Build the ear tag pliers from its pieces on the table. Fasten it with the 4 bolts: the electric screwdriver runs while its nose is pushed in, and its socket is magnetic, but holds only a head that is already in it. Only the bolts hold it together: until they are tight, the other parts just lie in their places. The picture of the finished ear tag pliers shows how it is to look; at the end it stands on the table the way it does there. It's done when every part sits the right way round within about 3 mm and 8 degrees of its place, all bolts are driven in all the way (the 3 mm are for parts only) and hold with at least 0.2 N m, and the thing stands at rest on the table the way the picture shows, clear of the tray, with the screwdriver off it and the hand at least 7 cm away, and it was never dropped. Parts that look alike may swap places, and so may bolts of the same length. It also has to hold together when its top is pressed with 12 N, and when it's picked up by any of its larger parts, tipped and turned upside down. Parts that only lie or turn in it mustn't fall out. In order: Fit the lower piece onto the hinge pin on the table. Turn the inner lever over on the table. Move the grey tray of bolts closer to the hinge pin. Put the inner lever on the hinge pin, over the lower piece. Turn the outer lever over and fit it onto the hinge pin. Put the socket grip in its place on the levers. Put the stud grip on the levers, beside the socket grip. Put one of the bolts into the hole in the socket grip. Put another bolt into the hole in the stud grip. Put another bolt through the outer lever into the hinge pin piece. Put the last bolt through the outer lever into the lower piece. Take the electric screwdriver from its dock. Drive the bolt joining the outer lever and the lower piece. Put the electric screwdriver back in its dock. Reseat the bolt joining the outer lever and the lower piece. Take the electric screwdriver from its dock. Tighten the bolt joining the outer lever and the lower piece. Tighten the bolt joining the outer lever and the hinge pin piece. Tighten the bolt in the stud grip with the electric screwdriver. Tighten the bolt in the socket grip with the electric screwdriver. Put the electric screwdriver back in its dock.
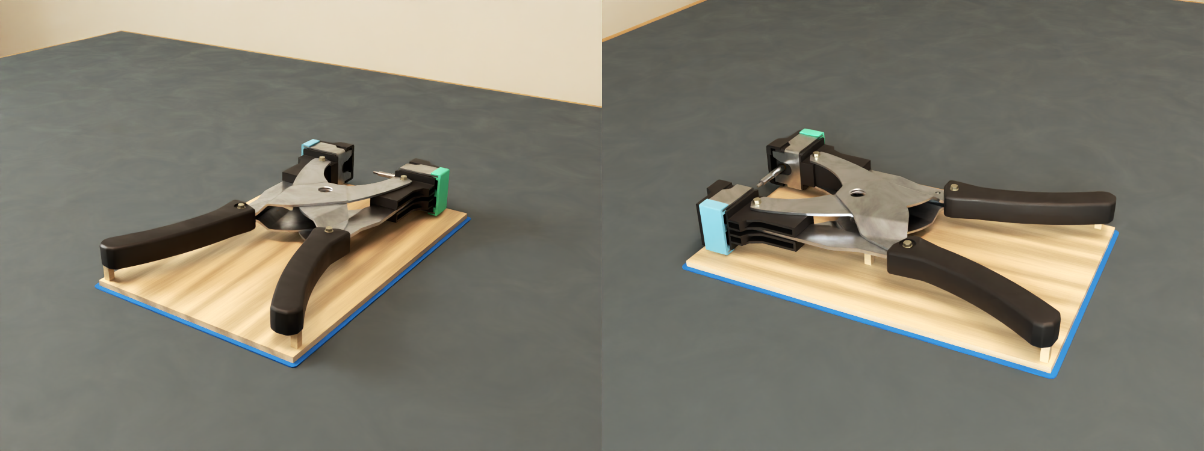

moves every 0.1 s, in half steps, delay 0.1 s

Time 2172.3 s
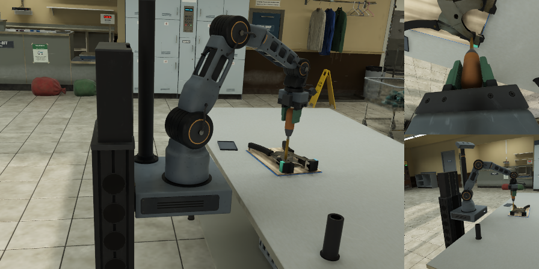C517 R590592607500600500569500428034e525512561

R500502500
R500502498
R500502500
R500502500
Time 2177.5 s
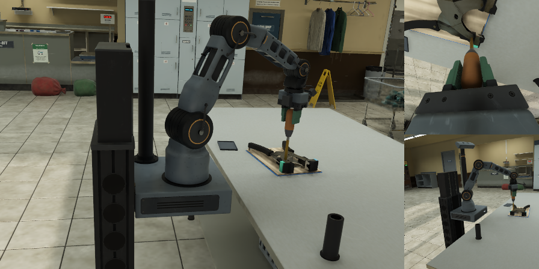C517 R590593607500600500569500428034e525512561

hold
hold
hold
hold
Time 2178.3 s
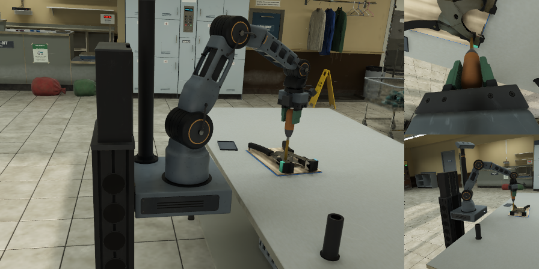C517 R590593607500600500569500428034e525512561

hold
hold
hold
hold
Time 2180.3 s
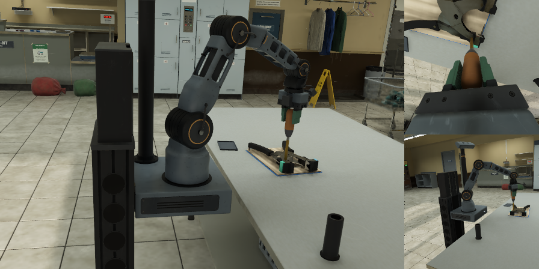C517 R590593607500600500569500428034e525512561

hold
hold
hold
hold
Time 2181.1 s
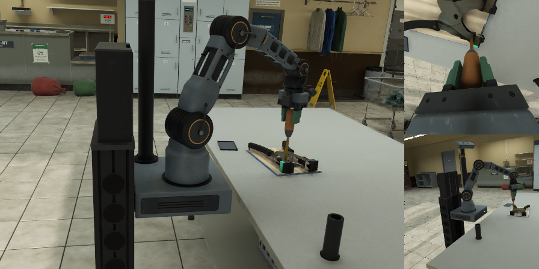C517 R590593607500600500569500428034e525512561

hold
hold
hold
hold
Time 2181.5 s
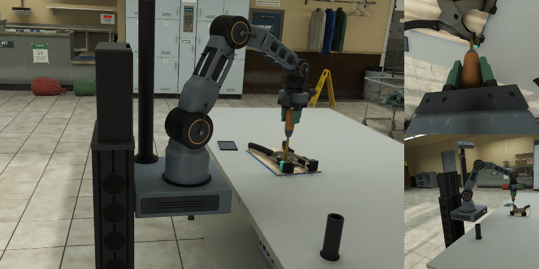C517 R590593607500600500569500428034e525512561

hold
hold
hold
hold
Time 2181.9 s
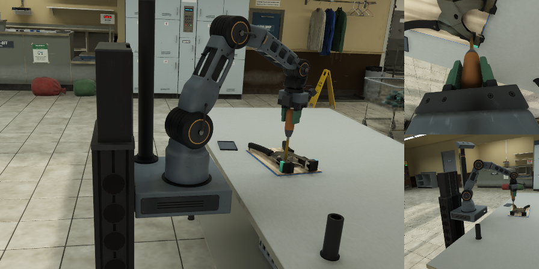C517 R590593607500600500569500428034e525512561

hold
hold
hold
hold
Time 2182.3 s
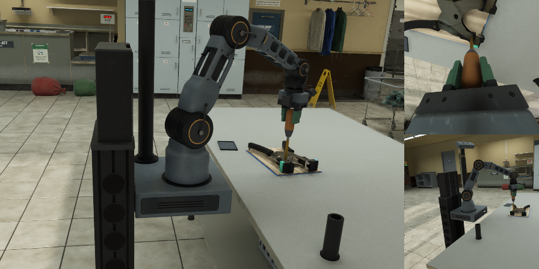C517 R590593607500600500569500428034e525512561

hold
hold
hold
hold
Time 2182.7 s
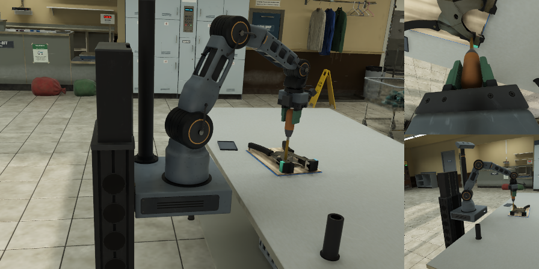C517 R590593607500600500569500428034e525512561

hold
hold
hold
hold
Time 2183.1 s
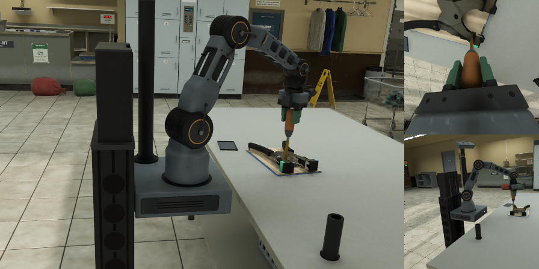C517 R590593607500600500569500428034e525512561

hold
hold
hold
hold
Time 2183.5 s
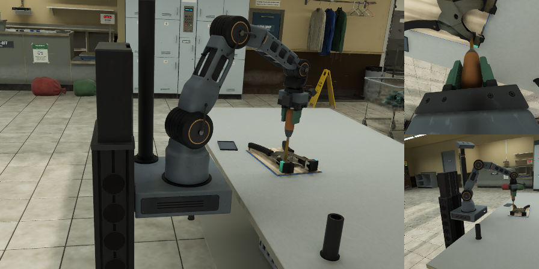C517 R590593607500600500569500428034e525512561

hold
hold
hold
hold
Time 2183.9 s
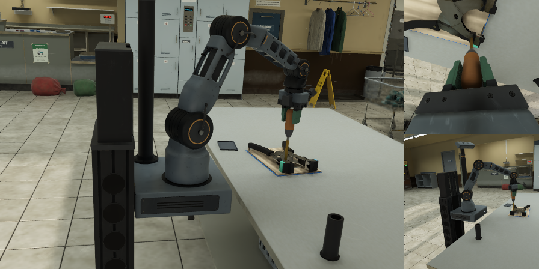C517 R590593607500600500569500428034e525512561

hold
hold
hold
hold
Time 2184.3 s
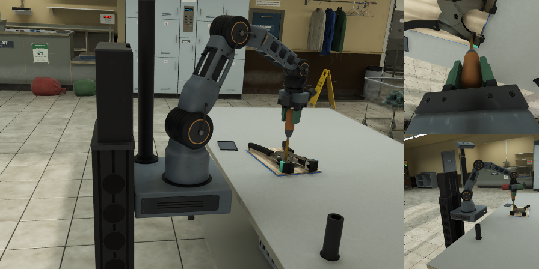C517 R590593607500600500569500428034e525512561

hold
hold
hold
hold
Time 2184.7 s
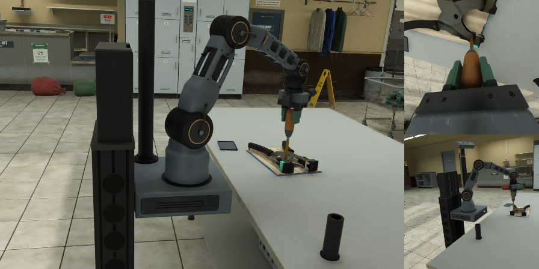C517 R590593607500600500569500428034e525512561

hold
hold
hold
hold
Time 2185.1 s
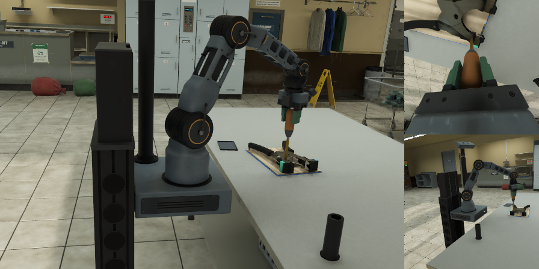C517 R590593607500600500569500428034e525512561

hold
hold
hold
hold
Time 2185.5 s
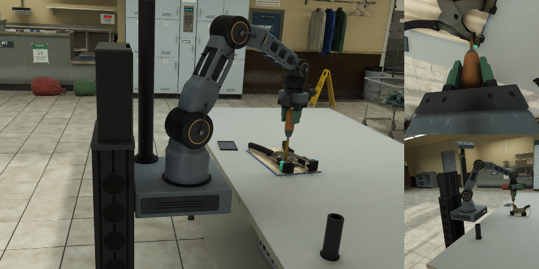C517 R590593607500600500569500428034e525512561

hold
hold
hold
hold
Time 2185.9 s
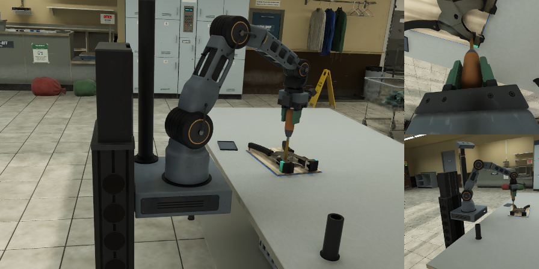C517 R590593607500600500569500428034e525512561

hold
hold
hold
hold
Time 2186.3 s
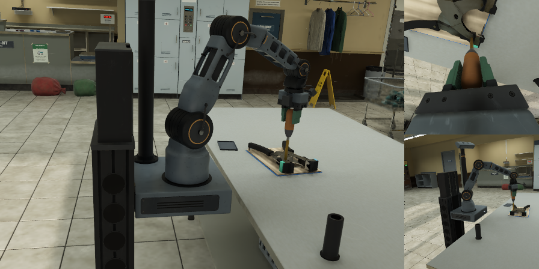C517 R590593607500600500569500428034e525512561

hold
hold
hold
hold
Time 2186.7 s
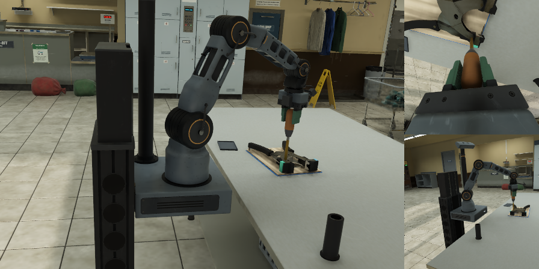C517 R590593607500600500569500428034e525512561

hold
hold
hold
hold
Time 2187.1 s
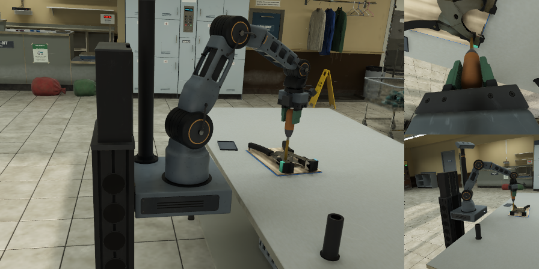C517 R590593607500600500569500428034e525512561

hold
hold
hold
hold
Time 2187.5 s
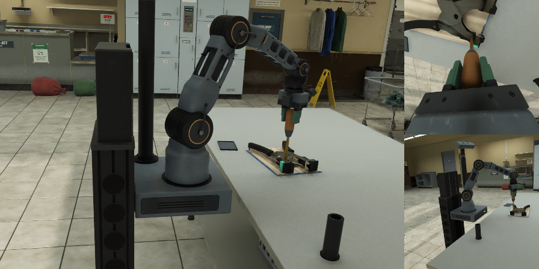C517 R590593607500600500569500428034e525512561

hold
hold
hold
hold
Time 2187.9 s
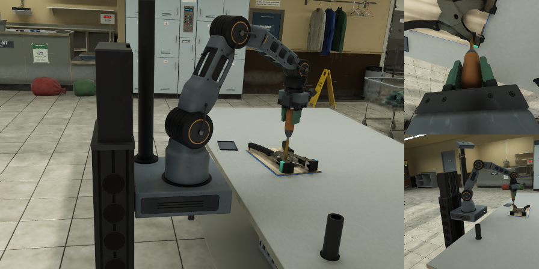C517 R590593607500600500569500428034e525512561

hold
hold
hold
hold
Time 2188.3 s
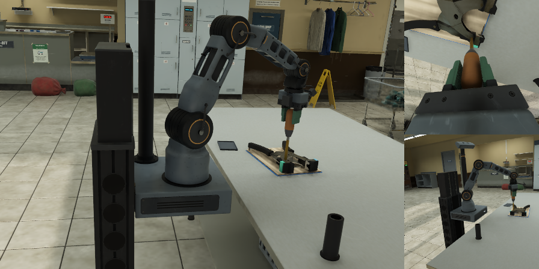C517 R590593607500600500569500428034e525512561

hold
hold
hold
hold
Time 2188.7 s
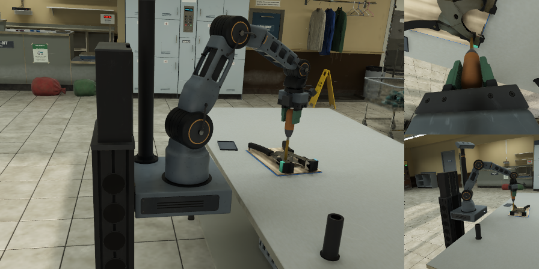C517 R590593607500600500569500428034e525512561

hold
hold
hold
hold
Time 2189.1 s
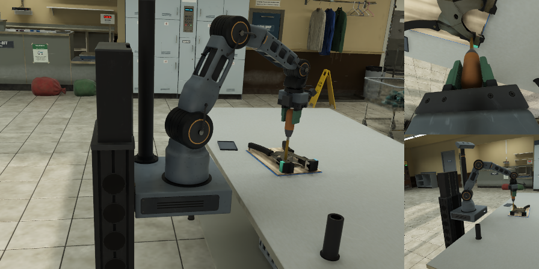C517 R590593607500600500569500428034e525512561

hold
hold
hold
hold
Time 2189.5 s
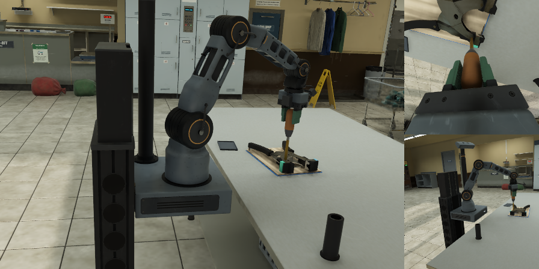C517 R590593607500600500569500428034e525512561

hold
hold
hold
hold
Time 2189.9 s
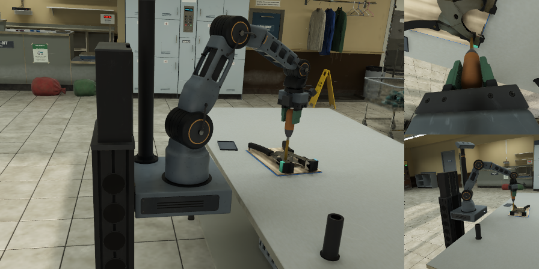C517 R590593607500600500569500428034e525512561

hold
hold
hold
hold
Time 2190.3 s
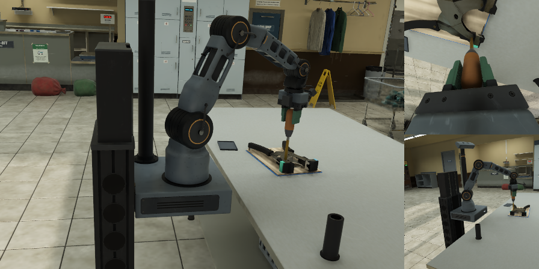C517 R590593607500600500569500428034e525512561

hold
hold
hold
hold
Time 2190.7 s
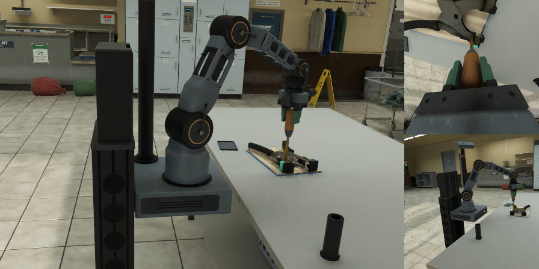C517 R590593607500600500569500428034e525512561

hold
hold
hold
hold
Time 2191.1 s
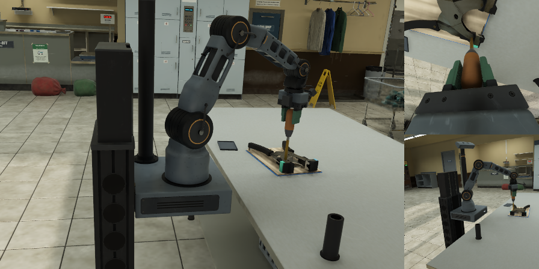C517 R590593607500600500569500428034e525512561

hold
hold
hold
hold
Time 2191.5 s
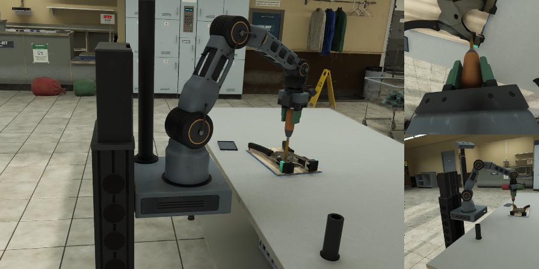C517 R590593607500600500569500428034e525512561

hold
hold
hold
hold
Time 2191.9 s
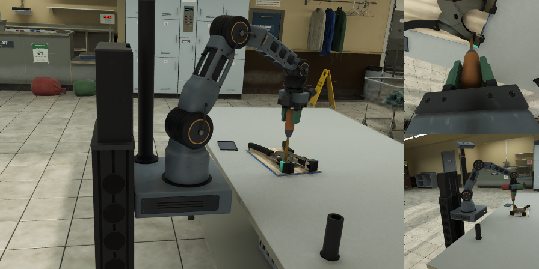C517 R590593607500600500569500428034e525512561

hold
hold
hold
hold
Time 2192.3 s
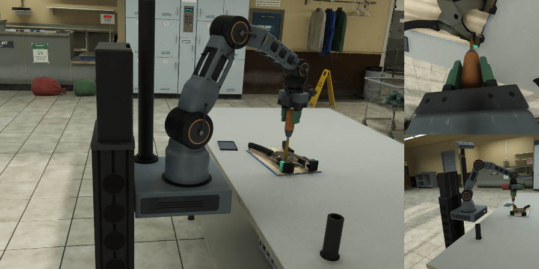C517 R590593607500600500569500428034e525512561

hold
hold
hold
hold
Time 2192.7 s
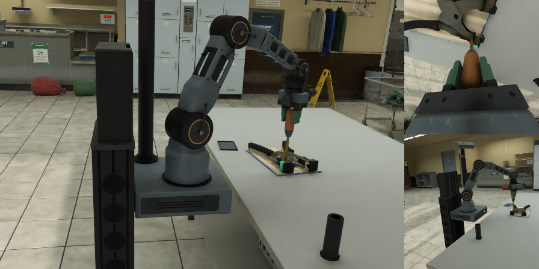C517 R590593607500600500569500428034e525512561

hold
hold
hold
hold
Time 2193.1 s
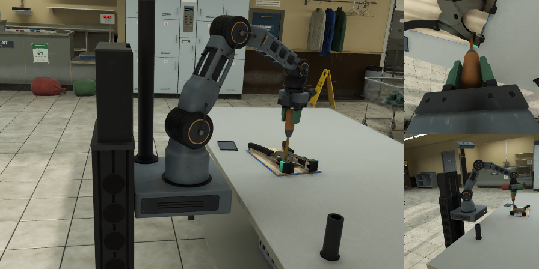C517 R590593607500600500569500428034e525512561

hold
hold
hold
hold
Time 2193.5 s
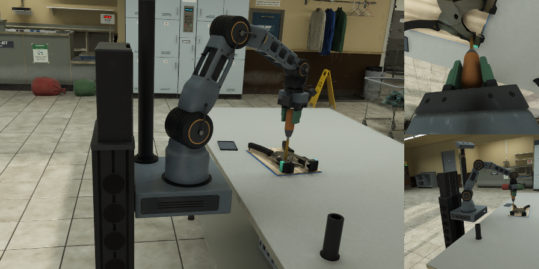C517 R590593607500600500569500428034e525512561

hold
hold
hold
hold
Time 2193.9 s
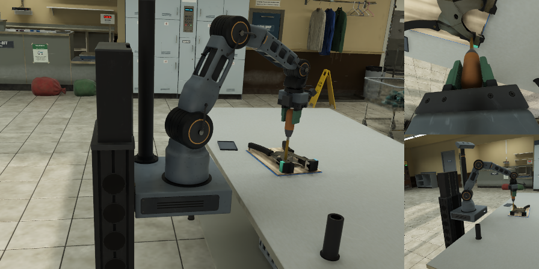C517 R590593607500600500569500428034e525512561

hold
hold
hold
hold
